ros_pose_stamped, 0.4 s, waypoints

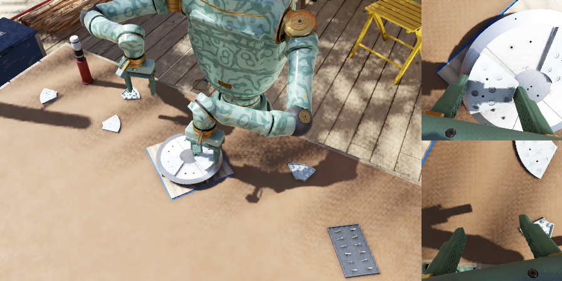R 432 -189 122, 0 1 -100, 32 -95 -1, 73. L 538 136 65, -1 0 -100, 7 -100 0, 64. Base. Camera 1171 527 976, -57 -34 -75, -50 86 0
right_pose: {position: {x: 0.4318, y: -0.1890, z: 0.1217}, orientation: {x: -0.987, y: -0.161, z: 0.002, w: 0.003}}
right_gripper: {position: 0.0735}
left_pose: {position: {x: 0.5379, y: 0.1363, z: 0.0647}, orientation: {x: -0.999, y: -0.036, z: 0.004, w: 0.001}}
left_gripper: {position: 0.0636}
base: {forward: 0.0000, left: 0.0000, turn_left: 0.000}

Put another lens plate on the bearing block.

right_pose: {position: {x: 0.4318, y: -0.1889, z: 0.1217}, orientation: {x: -0.987, y: -0.161, z: 0.003, w: 0.002}}
left_pose: {position: {x: 0.5375, y: 0.1359, z: 0.0582}, orientation: {x: -0.999, y: -0.032, z: 0.000, w: 0.003}}
left_gripper: {position: 0.0575}
base: {forward: 0.0000, left: -0.0001, turn_left: 0.000}
